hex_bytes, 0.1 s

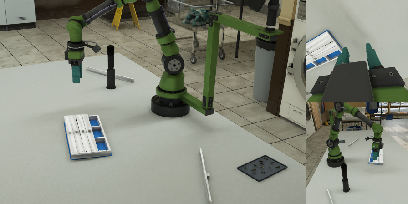R -294 630 1693, 0 100 0, 2 0 100, 46. Camera 1538, 1 40 92, 100 -3 0

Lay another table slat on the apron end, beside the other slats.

8489217FE8027FF8B6832
